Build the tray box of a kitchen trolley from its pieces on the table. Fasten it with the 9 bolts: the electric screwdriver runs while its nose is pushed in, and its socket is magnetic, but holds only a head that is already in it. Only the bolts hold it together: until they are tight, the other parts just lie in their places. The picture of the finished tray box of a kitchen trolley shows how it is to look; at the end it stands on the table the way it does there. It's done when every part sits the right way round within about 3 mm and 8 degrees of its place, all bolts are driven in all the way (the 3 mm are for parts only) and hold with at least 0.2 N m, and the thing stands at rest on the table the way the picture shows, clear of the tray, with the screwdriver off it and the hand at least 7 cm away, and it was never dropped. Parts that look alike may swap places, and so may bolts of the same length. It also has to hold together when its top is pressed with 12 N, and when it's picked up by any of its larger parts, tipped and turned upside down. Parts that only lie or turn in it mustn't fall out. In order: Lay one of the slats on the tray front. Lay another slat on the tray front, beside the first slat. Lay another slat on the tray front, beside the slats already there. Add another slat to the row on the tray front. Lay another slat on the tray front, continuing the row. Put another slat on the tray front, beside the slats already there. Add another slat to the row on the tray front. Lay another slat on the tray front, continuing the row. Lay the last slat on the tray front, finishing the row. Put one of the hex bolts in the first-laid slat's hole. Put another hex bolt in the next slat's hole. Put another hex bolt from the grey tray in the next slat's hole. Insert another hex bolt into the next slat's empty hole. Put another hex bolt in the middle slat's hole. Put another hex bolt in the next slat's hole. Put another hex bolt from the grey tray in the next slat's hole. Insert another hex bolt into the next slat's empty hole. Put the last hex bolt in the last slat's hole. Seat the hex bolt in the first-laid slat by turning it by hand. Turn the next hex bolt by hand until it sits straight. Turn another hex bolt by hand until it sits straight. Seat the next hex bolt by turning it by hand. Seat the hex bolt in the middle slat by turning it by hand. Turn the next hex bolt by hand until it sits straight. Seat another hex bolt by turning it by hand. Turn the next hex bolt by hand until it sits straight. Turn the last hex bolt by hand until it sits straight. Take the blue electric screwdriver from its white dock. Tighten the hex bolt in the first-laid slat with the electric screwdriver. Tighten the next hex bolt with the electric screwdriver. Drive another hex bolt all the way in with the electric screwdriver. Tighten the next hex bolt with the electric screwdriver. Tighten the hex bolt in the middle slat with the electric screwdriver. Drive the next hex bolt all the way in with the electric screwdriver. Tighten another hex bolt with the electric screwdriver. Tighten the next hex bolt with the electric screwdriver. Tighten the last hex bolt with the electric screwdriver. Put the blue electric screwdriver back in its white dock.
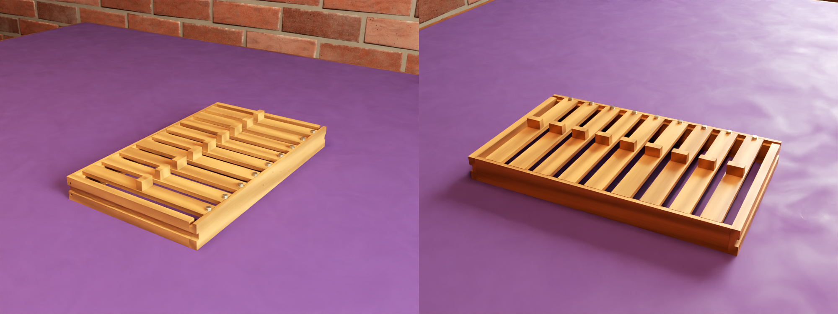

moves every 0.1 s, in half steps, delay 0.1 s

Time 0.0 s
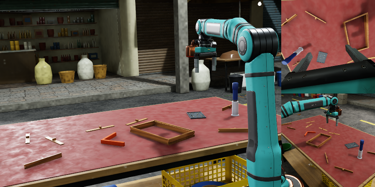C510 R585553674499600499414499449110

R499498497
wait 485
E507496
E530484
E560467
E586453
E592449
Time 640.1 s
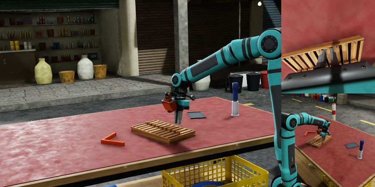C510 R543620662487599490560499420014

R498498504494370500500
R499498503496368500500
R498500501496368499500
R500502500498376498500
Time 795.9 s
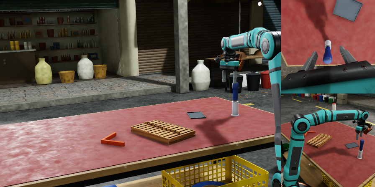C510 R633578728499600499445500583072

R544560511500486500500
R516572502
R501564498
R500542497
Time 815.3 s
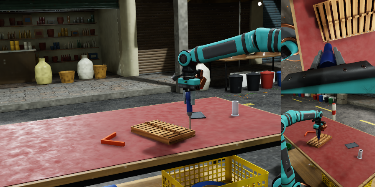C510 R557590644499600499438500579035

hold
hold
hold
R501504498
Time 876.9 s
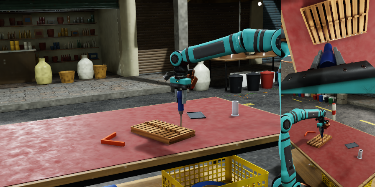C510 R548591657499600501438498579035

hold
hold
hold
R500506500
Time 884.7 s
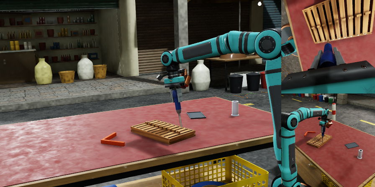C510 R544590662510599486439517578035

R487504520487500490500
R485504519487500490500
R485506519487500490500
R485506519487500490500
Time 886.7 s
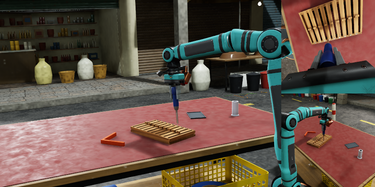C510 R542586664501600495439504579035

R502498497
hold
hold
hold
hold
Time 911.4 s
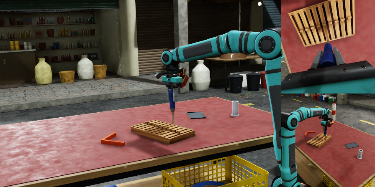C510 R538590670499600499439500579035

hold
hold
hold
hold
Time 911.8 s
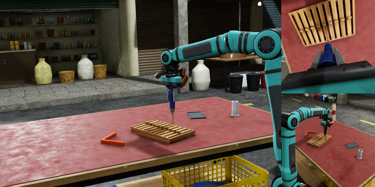C510 R538590670499600499439501579035

hold
R501506498
hold
hold
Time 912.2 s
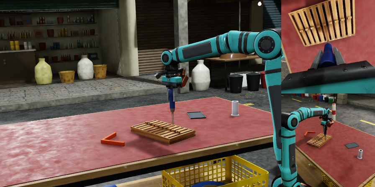C510 R538590670499600499439501579035

hold
R503504500
hold
hold
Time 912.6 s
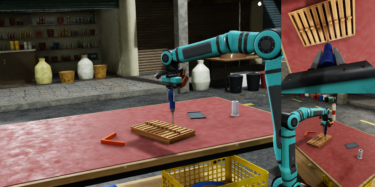C510 R538590670499600499439501579035

hold
R501506498
hold
R501504498
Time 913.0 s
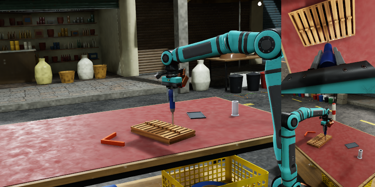C510 R538590670499600499439500579035

hold
hold
R503506500
hold
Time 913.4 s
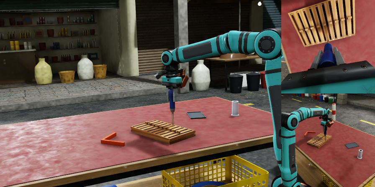C510 R538590670499600499439500579035

hold
hold
hold
R501504498
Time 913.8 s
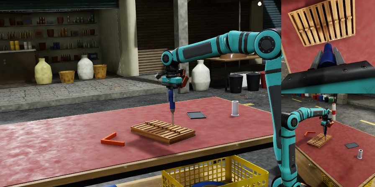C510 R538591670499600499439500579035

hold
hold
R503506500
hold
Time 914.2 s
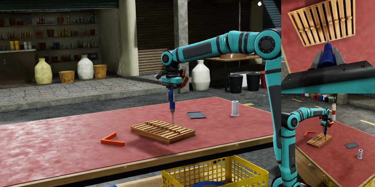C510 R538591670499600499438500578035

R503504500
hold
hold
hold
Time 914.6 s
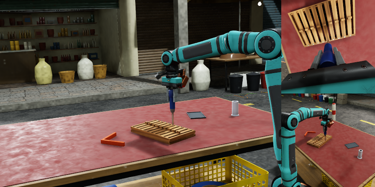C510 R538591670499600499438500579035

hold
R501506498
hold
hold
hold
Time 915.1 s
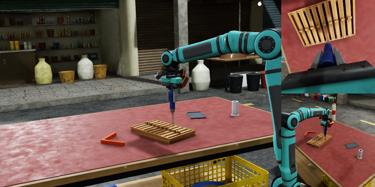C510 R538591670499600499439500579035

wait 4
R502504501
R500498503498500499500
R498492506495500496500
R494492511492500494500
R490498515489500491500
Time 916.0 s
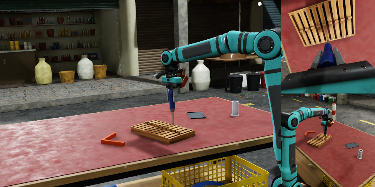C510 R538590670500600497438502579035

R488500519486502489500
R485500519486502489500
R485500519487500490500
R485502519487500490500
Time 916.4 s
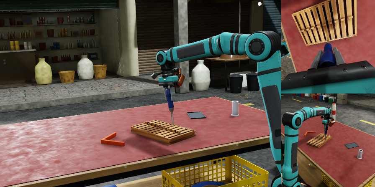C510 R536590673507599488439514578035

R487502520487500490500
R487502520487500490500
R485502519487500490500
R486504517487500490500
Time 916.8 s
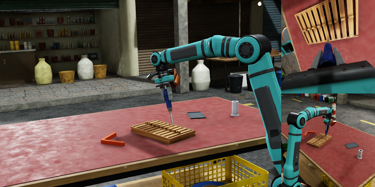C510 R533591677515597479441526576035

R486504517487500490500
R488504519487500490500
R488506519487500490500
R489506517486500492500
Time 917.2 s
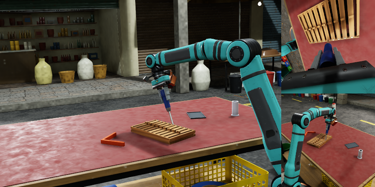C510 R530592680522593470443537573035

R490506513489502491500
R493504509491502493500
R496498505495500496500
R500492500
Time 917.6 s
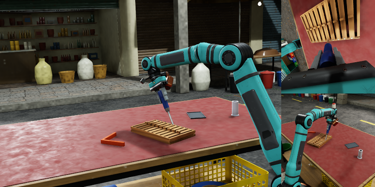C510 R528593683528588463446547570035

R502484497502500504500
R508476493507500508500
R513468487517500514500
R516464482527500521500
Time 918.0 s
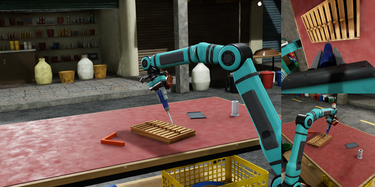C510 R528592683527589463445546570035

R518462476538500530500
R520468475544500534500
R522480474543500533500
R521490476536500528500
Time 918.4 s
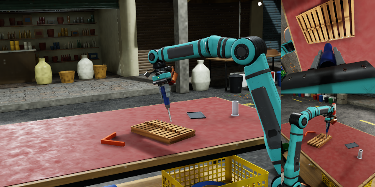C510 R531587679512598482440522577035

R514498485524500518500
hold
hold
R501496498
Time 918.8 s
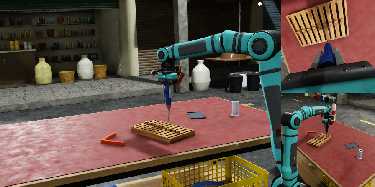C510 R533586676499600499439500579035

hold
hold
hold
hold
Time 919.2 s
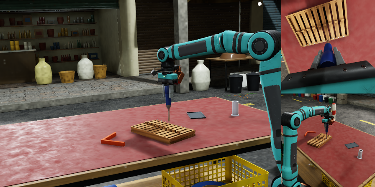C510 R533586676499600499439500579035

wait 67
R503496500
R502500501
R503506502
R502512501
R502514501
R501512498
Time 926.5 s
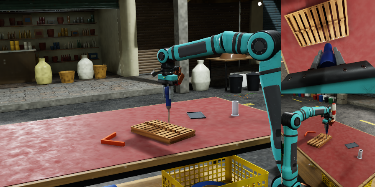C510 R533588677499600499439500579035

R501512498
R501514498
R503508500
R503504500
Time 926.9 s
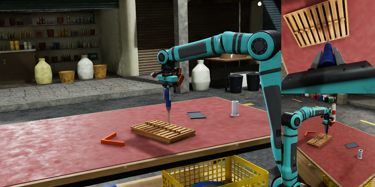C510 R533590676499600499439500579035

hold
R501504498
R501506498
hold
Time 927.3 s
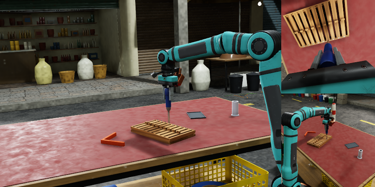C510 R533590676499600499439500579035

hold
R503504500
hold
hold
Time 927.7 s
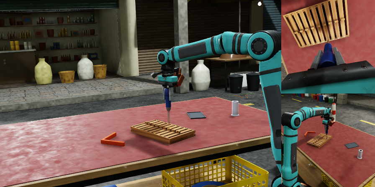C510 R533590677499600499439500579035

hold
R501506498
hold
hold
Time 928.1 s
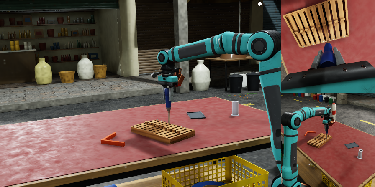C510 R533590677499600499439500579035

hold
hold
R503504500
hold
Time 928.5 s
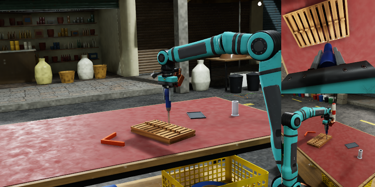C510 R533590677499600499439500579035

hold
hold
R501506498
hold
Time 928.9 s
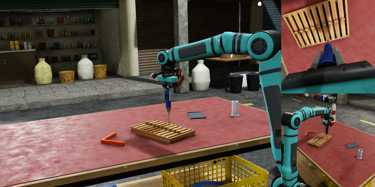C510 R533590677499600499439500579035

hold
hold
hold
hold
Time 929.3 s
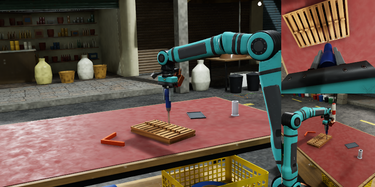C510 R533590677499600499439500579035

R503504500
hold
hold
hold
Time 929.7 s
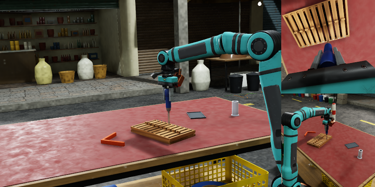C510 R533591677499600499439500579035

R501504498
R501506498
hold
R503504500
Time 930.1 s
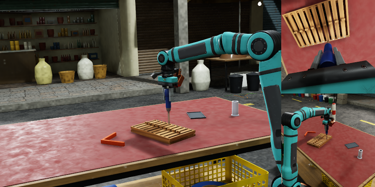C510 R533591676499600499438500579035

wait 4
R503506500
hold
hold
hold
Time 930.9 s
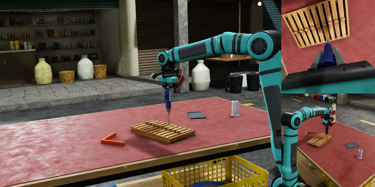C510 R533591677499600499439500579035

hold
hold
hold
hold
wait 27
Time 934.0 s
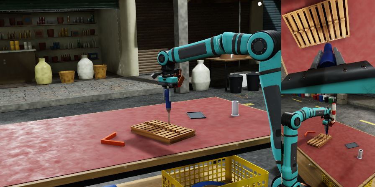C510 R533591677499600499439500579035

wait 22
R500498500498500499500
R498494503497500498500
R495494509492500494500
R492498514489500491500
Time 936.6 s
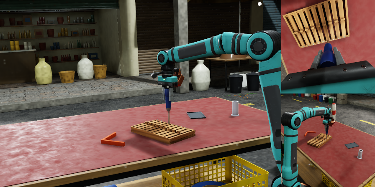C510 R533590677500600498439501579035

R489500517486500489500
R488502519486500489500
R486502517486500489500
R486502517487500490500
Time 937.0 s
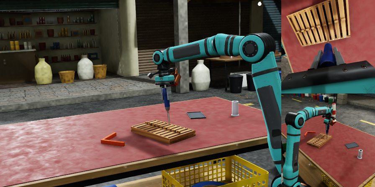C510 R531590680507599489439513578035

R486502517487500490500
R486504517487500490500
R487504520487500490500
R487504520487500490500
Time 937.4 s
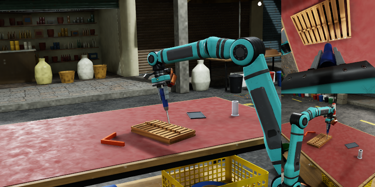C510 R528591683514597480440525576035

R487506520487502490500
R488506519487502490500
R488508519487500490500
R487508517487500490500
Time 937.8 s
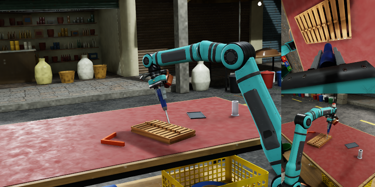C510 R526592686522593470443537574035

R488508516489500491500
R490504513492500494500
hold
R500492503498500499500
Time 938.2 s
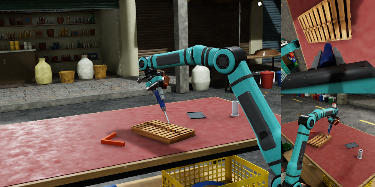C510 R523594689528588462446547570035

R504486498502500501500
R505480494505500504500
R510472487516500512500
R515464481525500520500
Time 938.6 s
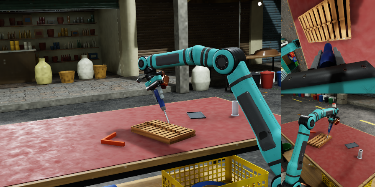C510 R523592689528588463446547570035

R518460476536498528500
R521464473543498533500
R521478473544498534500
R521490473539500531500
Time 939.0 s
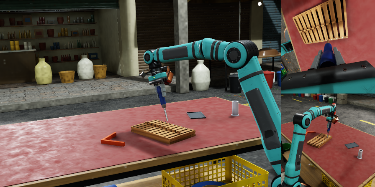C510 R526587686514597481440524576035

R516496482527500521500
hold
hold
hold
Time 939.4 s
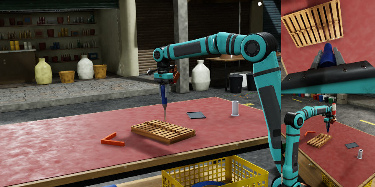C510 R529586682500600499438501579035

hold
hold
R501496498
R501496498
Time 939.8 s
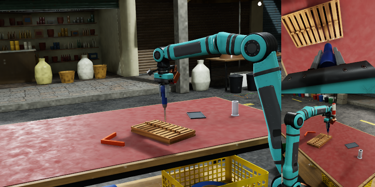C510 R528587682500600499438501579035

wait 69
R503502500
R503508500
R502512501
R501512498
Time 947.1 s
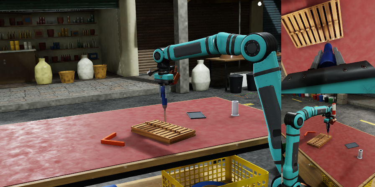C510 R528588682500600499438500579035

R501512498
R501516498
hold
R500506500
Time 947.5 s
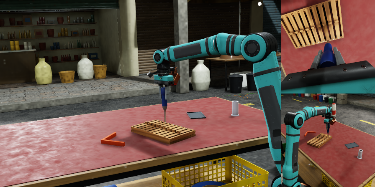C510 R528590682500600499438500579035

hold
R501504498
R501506498
hold
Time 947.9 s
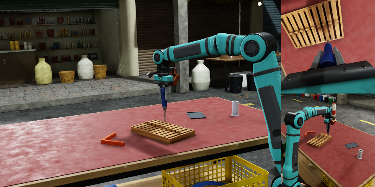C510 R528590682500600499438501579035

R501506498
hold
hold
R503506500
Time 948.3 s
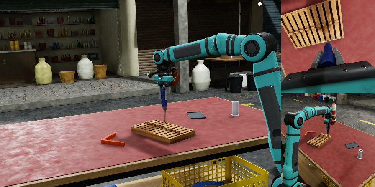C510 R528590682500600499438501579035

hold
hold
R501506498
hold
